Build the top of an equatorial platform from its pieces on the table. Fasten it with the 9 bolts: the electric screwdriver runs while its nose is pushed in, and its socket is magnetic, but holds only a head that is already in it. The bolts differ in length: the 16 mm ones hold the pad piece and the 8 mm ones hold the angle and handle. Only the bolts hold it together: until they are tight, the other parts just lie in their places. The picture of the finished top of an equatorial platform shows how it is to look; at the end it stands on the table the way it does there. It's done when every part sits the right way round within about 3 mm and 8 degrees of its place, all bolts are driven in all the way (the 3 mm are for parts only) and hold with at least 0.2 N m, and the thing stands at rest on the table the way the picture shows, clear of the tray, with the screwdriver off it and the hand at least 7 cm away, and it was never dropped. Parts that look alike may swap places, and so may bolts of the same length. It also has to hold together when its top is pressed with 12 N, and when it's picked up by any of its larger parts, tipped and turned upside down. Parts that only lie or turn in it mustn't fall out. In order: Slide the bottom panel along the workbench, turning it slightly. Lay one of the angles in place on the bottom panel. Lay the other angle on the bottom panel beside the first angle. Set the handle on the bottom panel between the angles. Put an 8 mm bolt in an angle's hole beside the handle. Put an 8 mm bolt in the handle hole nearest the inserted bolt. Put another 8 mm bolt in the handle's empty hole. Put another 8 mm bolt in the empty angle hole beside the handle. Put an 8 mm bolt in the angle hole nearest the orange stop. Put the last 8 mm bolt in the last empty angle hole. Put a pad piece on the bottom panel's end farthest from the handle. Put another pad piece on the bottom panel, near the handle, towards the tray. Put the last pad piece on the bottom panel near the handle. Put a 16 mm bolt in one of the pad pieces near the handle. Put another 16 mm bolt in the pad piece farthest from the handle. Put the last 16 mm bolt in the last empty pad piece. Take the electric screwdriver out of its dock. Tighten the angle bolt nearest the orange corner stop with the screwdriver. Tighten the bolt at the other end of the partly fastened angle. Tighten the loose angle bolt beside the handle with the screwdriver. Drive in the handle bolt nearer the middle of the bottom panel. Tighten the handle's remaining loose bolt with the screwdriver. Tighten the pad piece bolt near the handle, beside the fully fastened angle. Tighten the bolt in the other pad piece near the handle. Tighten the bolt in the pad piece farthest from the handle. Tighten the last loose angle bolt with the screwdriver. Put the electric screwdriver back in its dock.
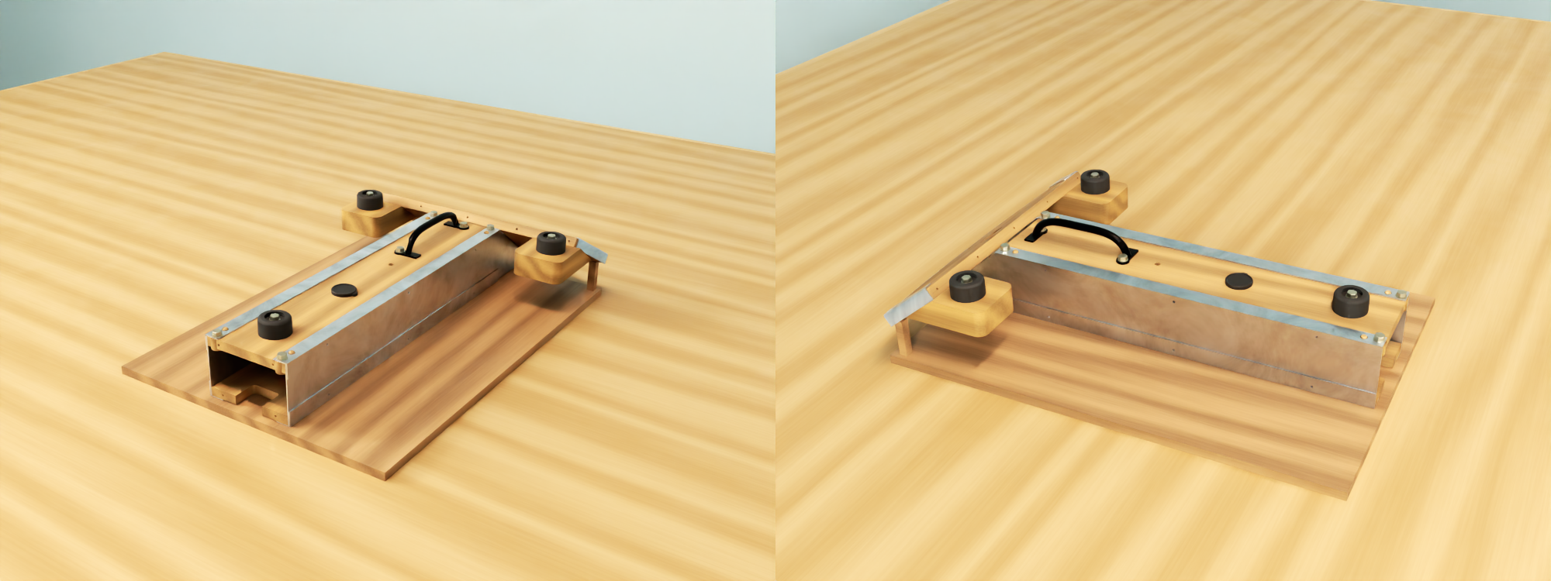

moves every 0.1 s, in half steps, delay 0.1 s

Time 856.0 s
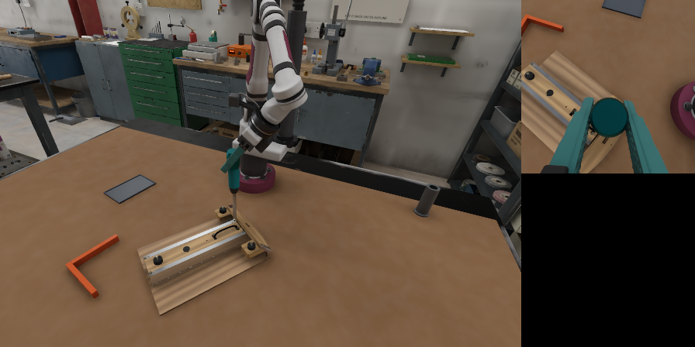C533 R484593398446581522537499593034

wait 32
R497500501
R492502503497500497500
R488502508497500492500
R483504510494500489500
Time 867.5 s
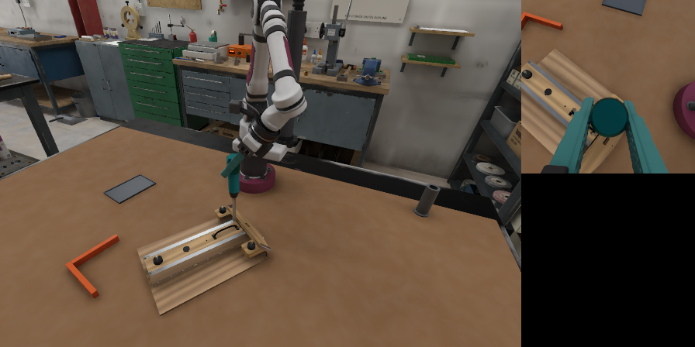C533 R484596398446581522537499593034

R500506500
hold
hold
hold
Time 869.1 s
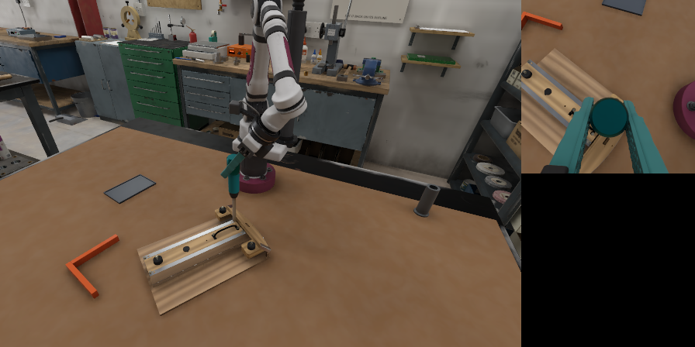C533 R484597398446581522537499593034

hold
hold
R500500500
R500498500
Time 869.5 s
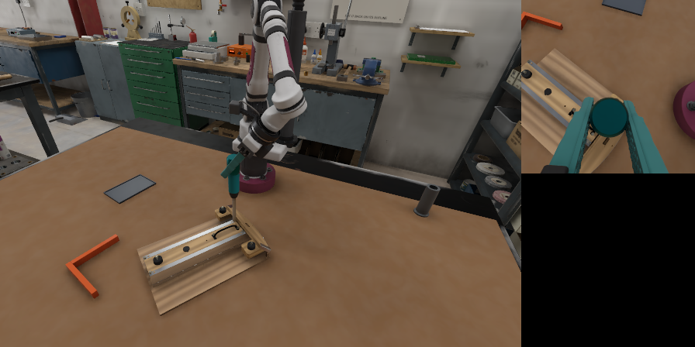C533 R484597398446581522537499593034

hold
hold
hold
hold
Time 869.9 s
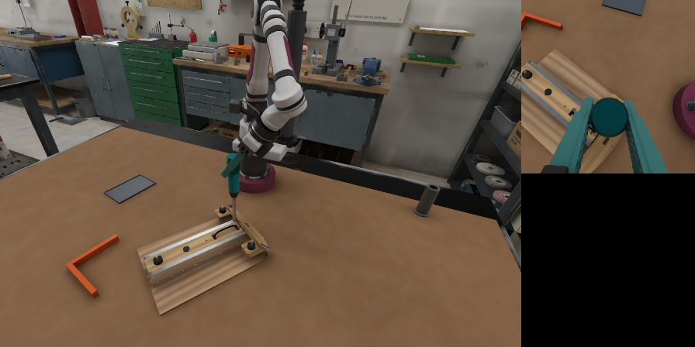C533 R484596398446581522537499593034

hold
hold
hold
hold
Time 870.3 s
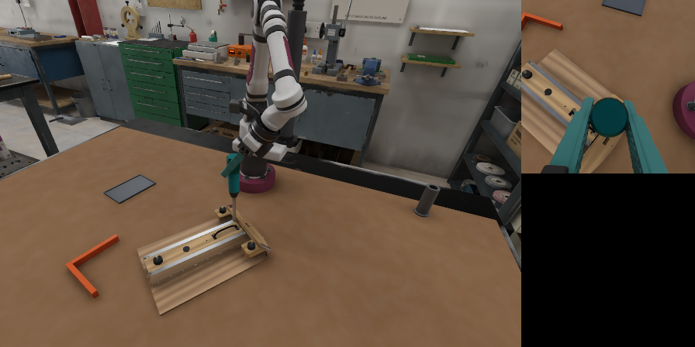C533 R484596398446581522537499593034

hold
hold
hold
hold
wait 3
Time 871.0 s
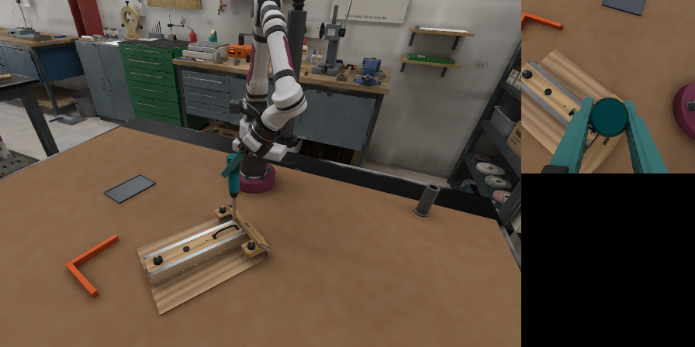C533 R484596398446581522537499593034

hold
hold
R503502499500500500500
R506502496503500503500
R512502492506500507500
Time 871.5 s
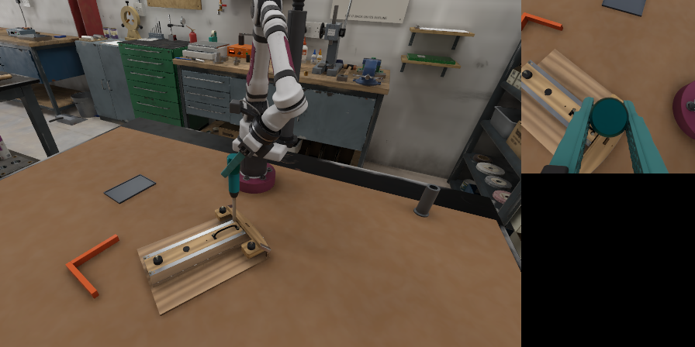C533 R484596398445581523537499593034

R521502487510500513500
R527500481512500518500
R531502478514500519500
R531504478514500519500
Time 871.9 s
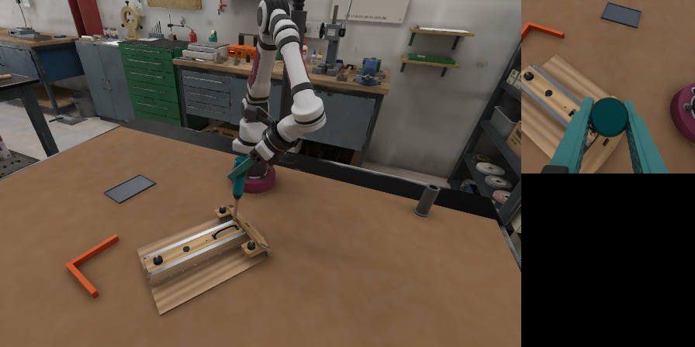C533 R488596394436572529537496593034

R529508482513500516500
R523508486508500512500
R514506493505500504500
R503502497
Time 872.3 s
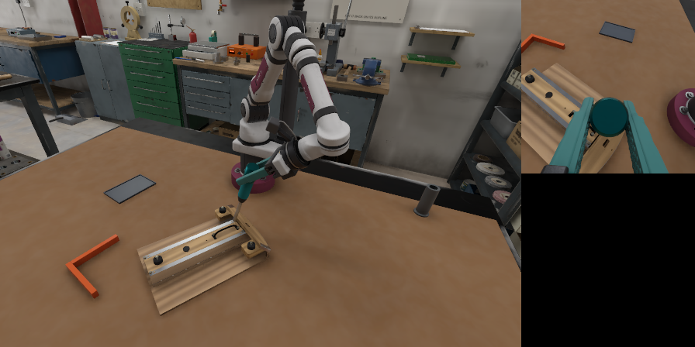C533 R494596391428560535538493592034

R494498504495500491500
R488496508494500489500
R489496506495500491500
R495496502498500495500
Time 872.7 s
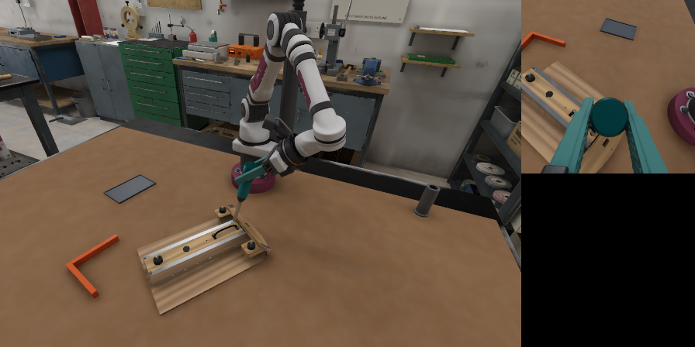C533 R492596392430564533538494592034

R497494501499500497500
R498492499
hold
R500498500
